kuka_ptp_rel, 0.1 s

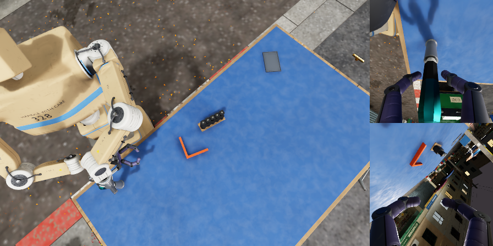R joints 53 4 -100 82 15 -9 14, 386 194 180, 35 92 -18, -56 36 74, 40, tips 0 -29 130, 0 28 131. L joints 96 2 -110 77 -52 8 11, 445 -9 161, 11 -33 -94, 93 37 -2, 41, tips 0 29 145, 0 -29 146. Torso joints 531. Base. Camera 613 379 1136, -27 9 -96, 47 88 -5

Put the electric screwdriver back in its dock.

R: GRIP(39.5)
L: GRIP(45.3)
L: SET_thumb({thumb_x 0.0, thumb_y 4.9, thumb_z 0.6})
L: SET_index({index_x 0.0, index_y -5.0, index_z 0.2})
